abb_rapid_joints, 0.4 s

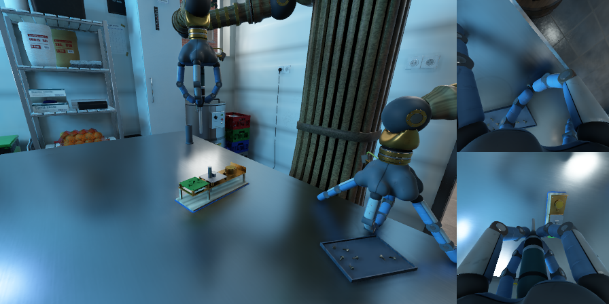R joints 45 79 -98 117 76 -87 19, 582 -132 289, 0 1 -100, 58 82 1, 27, tips 0 -22 176, 23 1 175, 0 25 177, -24 0 176. L joints 90 66 -137 117 42 -66 50, 375 384 0, 0 0 -100, -100 -2 0, 8, tips 0 14 163, 146 0 157, 0 -14 163, -143 0 160. Torso joints 472. Base. Camera 945 519 345, -57 -76 -32, -80 60 1
T_ROB_R: MoveAbsJ [44.6,79.2,-98.3,117.0,76.4,-87.1,18.8], vmax, fine, tool0;
T_ROB_R: g_MoveTo 26.8;
T_ROB_R: Set_thumb [0.0,-21.9,175.8];
T_ROB_R: Set_index [22.9,0.5,174.8];
T_ROB_R: Set_middle [0.3,24.5,176.6];
T_ROB_R: Set_ring [-23.8,0.4,175.7];
T_ROB_L: MoveAbsJ [90.4,65.7,-137.0,117.3,42.4,-66.2,49.6], vmax, fine, tool0;
T_ROB_L: g_MoveTo 8.1;
T_ROB_L: Set_thumb [0.0,13.6,162.6];
T_ROB_L: Set_index [146.1,0.0,157.4];
T_ROB_L: Set_middle [0.1,-14.1,162.5];
T_ROB_L: Set_ring [-143.4,0.1,160.0];
Set_torso [472.1];
Set_base [0.0,0.0,0.0];

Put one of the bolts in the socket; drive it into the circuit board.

T_ROB_R: MoveAbsJ [44.6,79.3,-98.2,117.0,76.5,-87.1,18.9], vmax, fine, tool0;
T_ROB_R: g_MoveTo 11.9;
T_ROB_R: Set_thumb [-2.0,-6.9,166.8];
T_ROB_R: Set_index [0.9,4.4,161.8];
T_ROB_R: Set_middle [-4.7,-16.5,143.6];
T_ROB_R: Set_ring [15.2,9.2,146.7];
T_ROB_L: MoveAbsJ [90.5,65.6,-137.2,117.2,42.3,-66.1,49.5], vmax, fine, tool0;
T_ROB_L: g_MoveTo 0.0;
T_ROB_L: Set_thumb [0.0,8.9,162.8];
T_ROB_L: Set_index [146.5,0.0,157.7];
T_ROB_L: Set_middle [0.1,-8.7,162.8];
T_ROB_L: Set_ring [-147.0,0.1,156.4];
Set_base [0.0,-0.1,0.0];
